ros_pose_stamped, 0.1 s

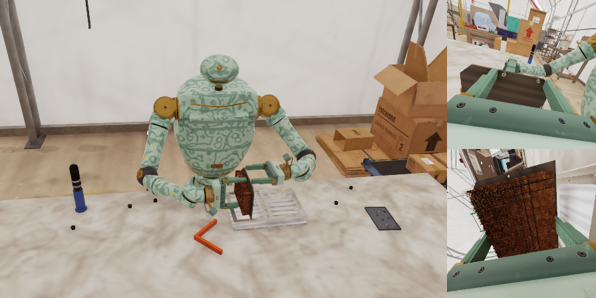R 518 42 134, -1 100 1, 0 1 -100, 109. L 493 80 201, 1 -100 0, -100 -1 0, 88. Base. Camera 1699 -284 1013, -85 17 -49, 18 98 4
right_pose: {position: {x: 0.5176, y: 0.0419, z: 0.1338}, orientation: {x: -0.705, y: -0.004, z: 0.005, w: 0.709}}
right_gripper: {position: 0.1094}
left_pose: {position: {x: 0.4927, y: 0.0799, z: 0.2006}, orientation: {x: 0.504, y: -0.497, z: 0.502, w: 0.498}}
left_gripper: {position: 0.0880}
base: {forward: 0.0000, left: 0.0000, turn_left: 0.000}

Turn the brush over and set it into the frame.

right_pose: {position: {x: 0.5176, y: 0.0419, z: 0.1341}, orientation: {x: -0.705, y: -0.004, z: 0.005, w: 0.709}}
right_gripper: {position: 0.0700}
left_pose: {position: {x: 0.4931, y: 0.0745, z: 0.2010}, orientation: {x: 0.504, y: -0.497, z: 0.502, w: 0.498}}
base: {forward: 0.0000, left: -0.0001, turn_left: 0.000}
